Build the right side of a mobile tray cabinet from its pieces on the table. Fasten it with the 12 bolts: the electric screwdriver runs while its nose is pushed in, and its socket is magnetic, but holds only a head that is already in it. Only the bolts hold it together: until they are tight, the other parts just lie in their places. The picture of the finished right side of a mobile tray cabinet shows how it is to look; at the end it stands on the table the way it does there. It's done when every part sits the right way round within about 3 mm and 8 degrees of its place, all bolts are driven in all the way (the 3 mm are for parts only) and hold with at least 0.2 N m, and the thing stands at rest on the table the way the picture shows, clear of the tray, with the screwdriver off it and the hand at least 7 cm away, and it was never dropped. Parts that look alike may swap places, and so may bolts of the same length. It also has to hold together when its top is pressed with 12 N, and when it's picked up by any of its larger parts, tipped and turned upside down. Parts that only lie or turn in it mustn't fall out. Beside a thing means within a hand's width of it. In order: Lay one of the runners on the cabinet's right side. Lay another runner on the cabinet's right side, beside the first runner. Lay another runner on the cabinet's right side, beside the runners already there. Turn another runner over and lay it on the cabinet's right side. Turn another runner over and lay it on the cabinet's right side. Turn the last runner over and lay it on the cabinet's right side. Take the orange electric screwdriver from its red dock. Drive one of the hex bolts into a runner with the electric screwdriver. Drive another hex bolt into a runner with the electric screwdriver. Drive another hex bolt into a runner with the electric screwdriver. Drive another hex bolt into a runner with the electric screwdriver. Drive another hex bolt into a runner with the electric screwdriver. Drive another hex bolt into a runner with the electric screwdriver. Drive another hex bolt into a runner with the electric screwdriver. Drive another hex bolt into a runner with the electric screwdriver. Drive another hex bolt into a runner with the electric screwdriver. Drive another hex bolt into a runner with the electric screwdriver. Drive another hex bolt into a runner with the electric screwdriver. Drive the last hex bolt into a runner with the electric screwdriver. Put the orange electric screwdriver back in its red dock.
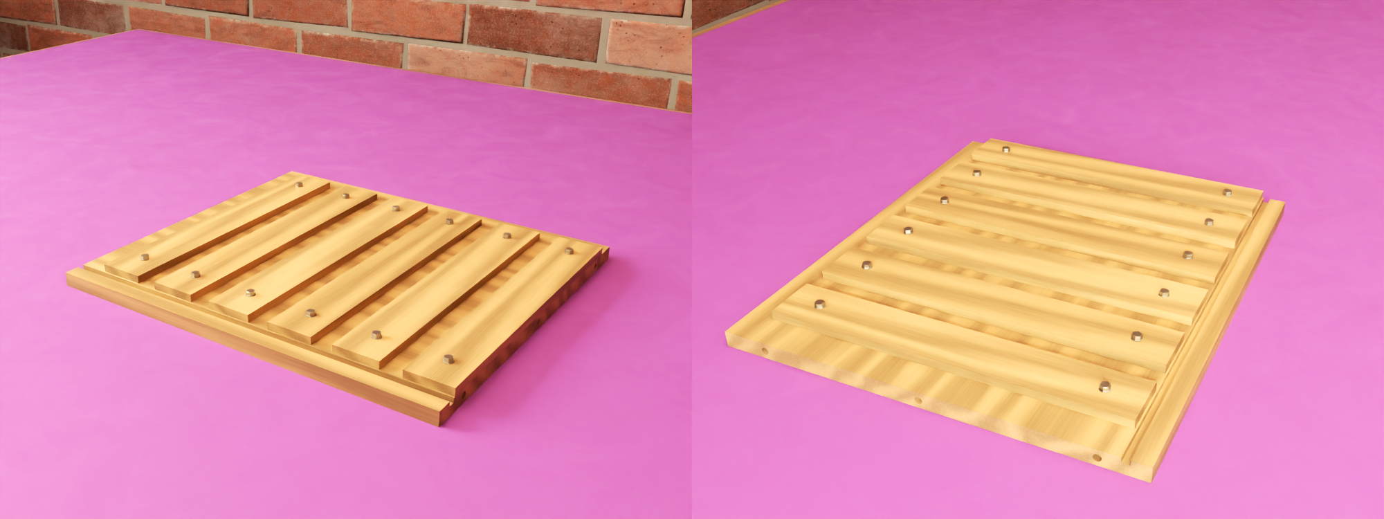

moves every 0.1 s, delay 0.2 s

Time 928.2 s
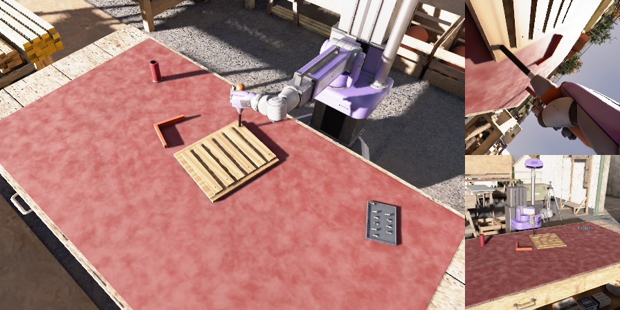C552 R503736520483512598404522480000t536566601i519531574m506529574r491526569l480527570e552724496

Rr499502482
Rt498506496
Ri501500487
Rl503500481
Rr500503482
Rm500500498
Rt498506497
hold
hold
hold
Ri502499487
Rr501503482
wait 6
Ri501500487r500503482
R498499499502500499500m499500498
R496497496503500497500
R491497492506500493500
R484498489509500489500
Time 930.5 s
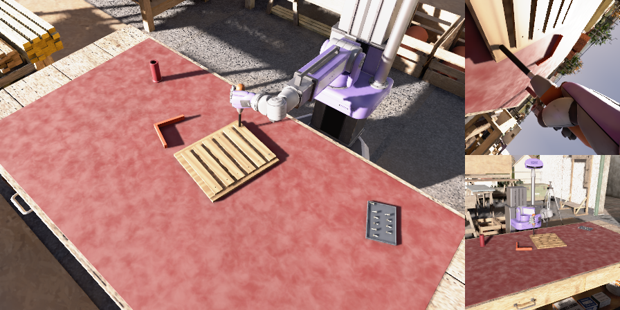C552 R503736519483512598405523481000t536565602i519532574m505529574r492526569l480527570e552723496

R480499486511500486500
R479501484511500484500m501499498
R480502485511500485500
R480503486510500486500i500499486
